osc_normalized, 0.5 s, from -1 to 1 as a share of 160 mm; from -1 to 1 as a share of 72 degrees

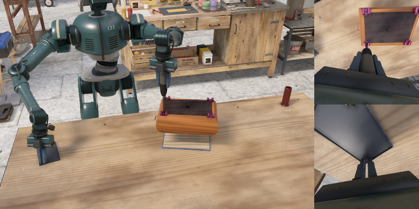R 594 -333 18, 28 -8 -96, 27 96 0, 8. L 592 250 348, 1 0 -100, 53 85 0, 32. Base. Camera 1783 12 994, -84 15 -53, 19 98 -3

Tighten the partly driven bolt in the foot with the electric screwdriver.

[-0.005, 0.000, -0.004, 0.000, 0.000, 0.000, 1.00, -0.003, -0.001, -0.006, 0.000, 0.000, 0.000, 1.00, 0.000, 0.000, 0.000]
